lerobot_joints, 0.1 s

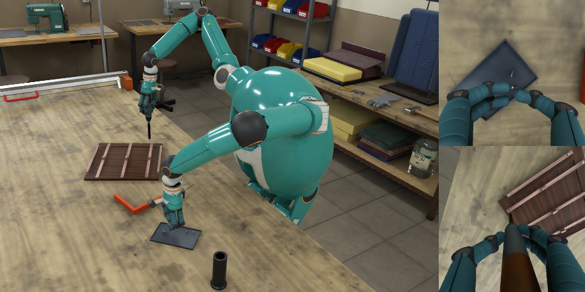R joints 47 135 -56 123 117 -52 -25, 301 -502 182, 6 -2 -100, 85 53 4, 19, tips 0 -18 144, 12 17 146, -12 19 146. L joints 116 44 -119 96 -74 45 -26, 486 89 33, 0 -9 -100, -4 -100 9, 6, tips 0 12 129, 12 -11 130, -12 -11 131. Torso joints 441. Base. Camera 951 1044 890, -49 -73 -47, -84 54 5
{"right_j1.pos": 46.7, "right_j2.pos": 134.5, "right_j3.pos": -55.9, "right_j4.pos": 122.9, "right_j5.pos": 116.6, "right_j6.pos": -51.6, "right_j7.pos": -24.9, "right_grip.pos": 15, "right_thumb_x.pos": 0.0, "right_thumb_y.pos": -18.4, "right_thumb_z.pos": 143.5, "right_index_x.pos": 11.5, "right_index_y.pos": 16.7, "right_index_z.pos": 145.7, "right_middle_x.pos": -11.5, "right_middle_y.pos": 19.1, "right_middle_z.pos": 145.7, "left_j1.pos": 116.5, "left_j2.pos": 43.5, "left_j3.pos": -118.6, "left_j4.pos": 95.8, "left_j5.pos": -74.0, "left_j6.pos": 44.8, "left_j7.pos": -26.5, "left_grip.pos": 5, "left_thumb_x.pos": 0.0, "left_thumb_y.pos": 12.3, "left_thumb_z.pos": 129.2, "left_index_x.pos": 11.5, "left_index_y.pos": -11.0, "left_index_z.pos": 130.1, "left_middle_x.pos": -11.5, "left_middle_y.pos": -11.0, "left_middle_z.pos": 130.5, "t1.pos": 440.9, "forward.pos": 0.0, "left.pos": 0.0, "turn_left.pos": 0.0}

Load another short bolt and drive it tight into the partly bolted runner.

{"right_j1.pos": 46.7, "right_j2.pos": 134.5, "right_j3.pos": -55.9, "right_j4.pos": 122.9, "right_j5.pos": 116.6, "right_j6.pos": -51.6, "right_j7.pos": -24.8, "right_grip.pos": 3, "right_thumb_x.pos": 0.0, "right_thumb_y.pos": 9.4, "right_thumb_z.pos": 128.7, "right_index_x.pos": 11.5, "right_index_y.pos": -5.1, "right_index_z.pos": 135.7, "right_middle_x.pos": -11.5, "right_middle_y.pos": -4.5, "right_middle_z.pos": 135.1, "left_j1.pos": 116.4, "left_j2.pos": 43.5, "left_j3.pos": -118.6, "left_j4.pos": 95.8, "left_j5.pos": -74.0, "left_j6.pos": 44.7, "left_j7.pos": -26.5, "left_grip.pos": 5, "left_thumb_x.pos": 0.0, "left_thumb_y.pos": 12.4, "left_thumb_z.pos": 129.1, "left_index_x.pos": 11.5, "left_index_y.pos": -11.0, "left_index_z.pos": 130.0, "left_middle_x.pos": -11.5, "left_middle_y.pos": -11.1, "left_middle_z.pos": 130.4, "t1.pos": 441.0, "forward.pos": 0.0, "left.pos": -0.2, "turn_left.pos": 0.0}
